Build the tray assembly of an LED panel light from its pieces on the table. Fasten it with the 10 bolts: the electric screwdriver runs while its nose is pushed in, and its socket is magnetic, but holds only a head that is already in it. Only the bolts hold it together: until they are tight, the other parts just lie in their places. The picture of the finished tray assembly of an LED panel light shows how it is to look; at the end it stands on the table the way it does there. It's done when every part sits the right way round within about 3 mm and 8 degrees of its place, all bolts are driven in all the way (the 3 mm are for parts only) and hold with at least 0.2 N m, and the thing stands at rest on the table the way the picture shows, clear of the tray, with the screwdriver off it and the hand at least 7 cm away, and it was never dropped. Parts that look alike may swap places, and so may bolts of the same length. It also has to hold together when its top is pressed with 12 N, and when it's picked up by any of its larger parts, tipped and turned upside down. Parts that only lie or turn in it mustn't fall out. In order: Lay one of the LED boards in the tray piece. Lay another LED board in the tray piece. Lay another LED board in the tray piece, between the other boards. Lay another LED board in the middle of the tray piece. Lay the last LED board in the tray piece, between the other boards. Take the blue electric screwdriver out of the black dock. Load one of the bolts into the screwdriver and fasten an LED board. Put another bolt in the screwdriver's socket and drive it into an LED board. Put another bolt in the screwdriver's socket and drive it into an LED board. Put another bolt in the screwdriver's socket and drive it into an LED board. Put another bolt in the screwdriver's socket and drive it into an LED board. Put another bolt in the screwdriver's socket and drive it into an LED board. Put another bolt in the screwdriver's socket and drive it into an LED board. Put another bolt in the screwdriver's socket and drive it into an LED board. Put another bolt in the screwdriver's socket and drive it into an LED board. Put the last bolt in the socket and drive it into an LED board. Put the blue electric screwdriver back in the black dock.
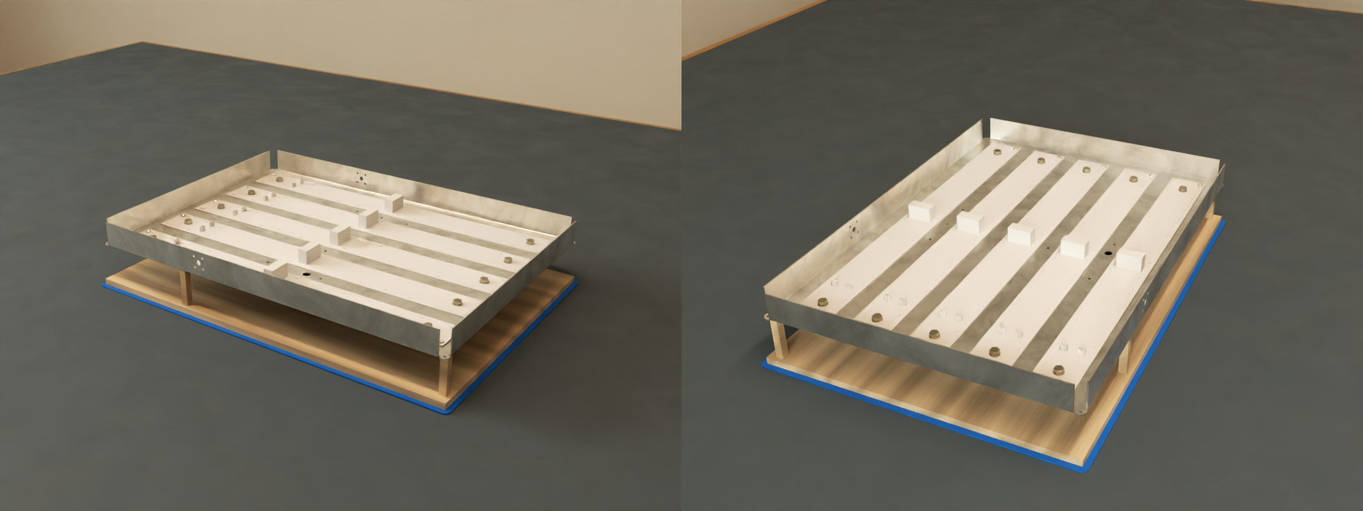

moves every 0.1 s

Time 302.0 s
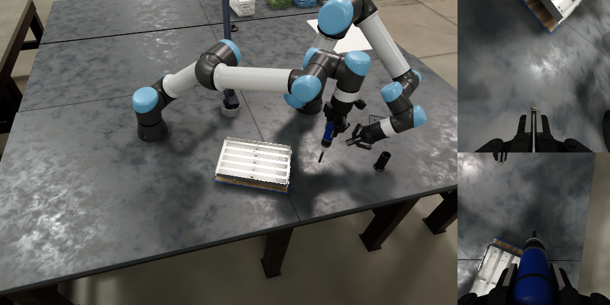C548 R600693456497600500525501403038 L640742487434573520464446577002

R500505500 L463506468485515520500
R500503500 L464507468484514520500
L465507468484513520500
L467507469484511520500
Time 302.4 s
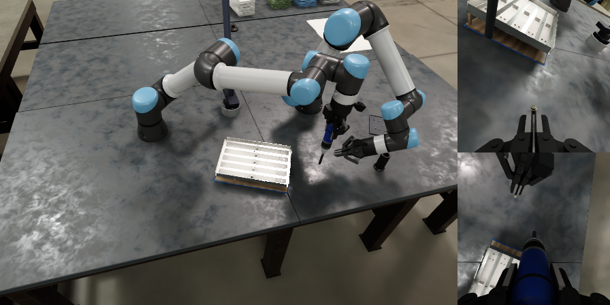C548 R601695455498600500524501403038 L624744473421556524498460591002

L468506469483510519500
L469505471484509518500
L473504476486507516500
L478504481489504513500
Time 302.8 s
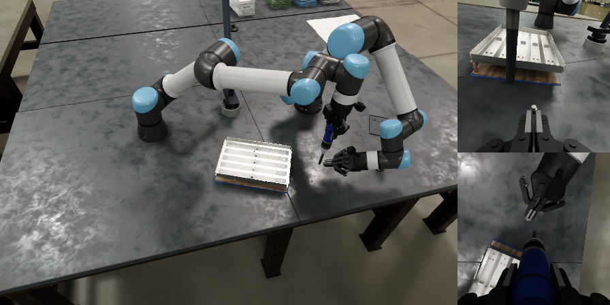C548 R601695455498600500524501403038 L609746460411538526523487597002

L484504485492503510500
L489503489494502507500
L493502493496501504500
L495501495498501503500
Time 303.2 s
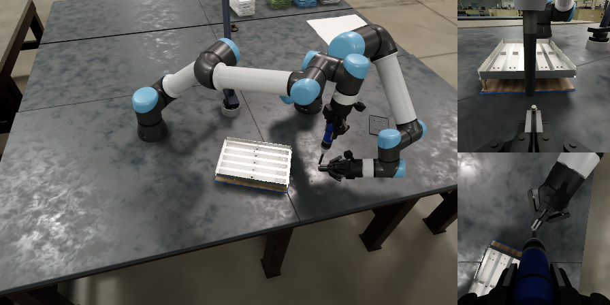C548 R601695455498600500524501403038 L603747455409531526527499596002

L498500498499500502500
hold
hold
hold
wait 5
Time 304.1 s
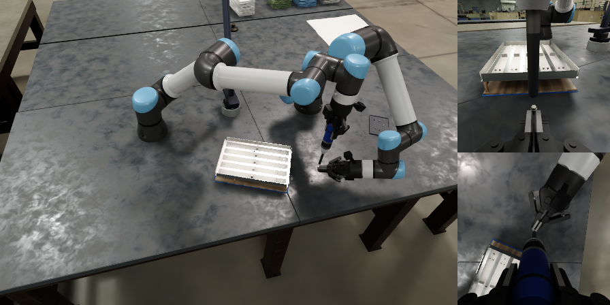C548 R601695455498600500524501403038 L603748454408530526527500596002

R499502501
R499506501
R500507501
R500506500
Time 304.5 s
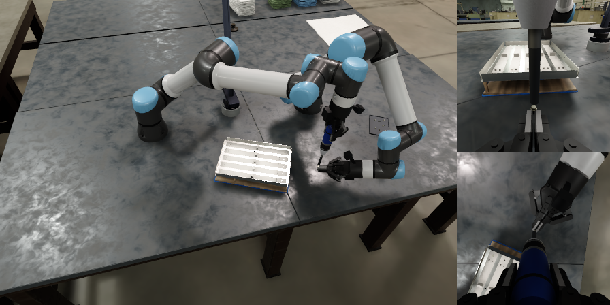C548 R600698456498600500524501403038 L603748454408530526527500596002

R500504500
R500503500
R500501500
hold
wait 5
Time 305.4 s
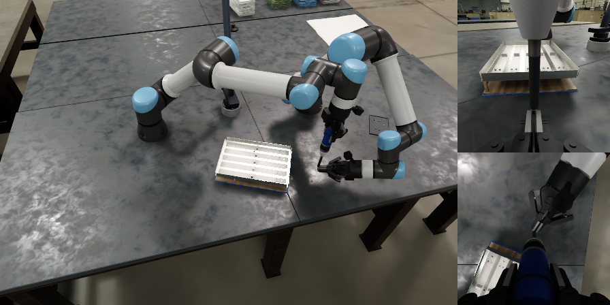C548 R600699456498600500524501403038 L603748454408530526527500596002

R500499500500498500500
R500499500500494500500
R500499500500487500500
R499500500500479500500
